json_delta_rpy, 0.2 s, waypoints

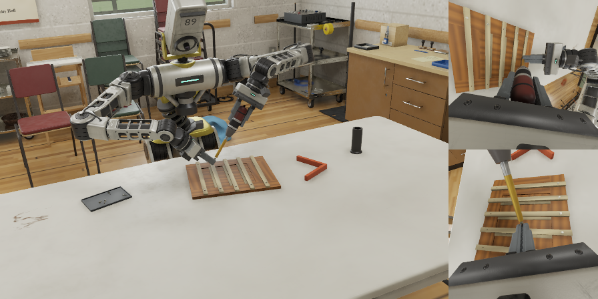R 405 -38 85, 0 72 -70, 100 0 0, 2. L 406 67 218, 0 -57 -82, -26 -79 55, 36. Base. Camera 1744 -518 734, -85 34 -39, 39 92 -5

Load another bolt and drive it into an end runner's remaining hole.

{"right": {"position": {"x": 0.8, "y": 1.8, "z": 2.0}, "rotation": {"roll": 0.0, "pitch": 0.0, "yaw": -0.5}, "grip": 0.00}, "left": {"position": {"x": -0.5, "y": 0.6, "z": 1.9}, "rotation": {"roll": -0.2, "pitch": 0.3, "yaw": 0.7}, "grip": 0.00}, "base": {"forward": -0.1, "left": 0.0, "turn_left": 0.0}}
